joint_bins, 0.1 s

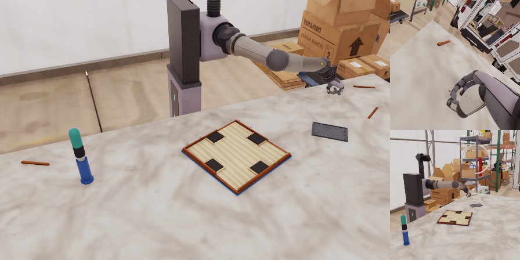R joints 110 78 52 95 -116 -42 61, 530 -394 28, 6 12 -99, 90 -44 0, 0, tips 14 34 90, 16 45 91, 6 37 57, -8 35 51. Torso joints 669. Base. Camera -591 -1504 914, 27 74 -61, 94 -34 0

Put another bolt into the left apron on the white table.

128 128 128 128 127 127 129 0 128 128 128 128 128 128 128 128 128 128 128 128 128 151 128 128
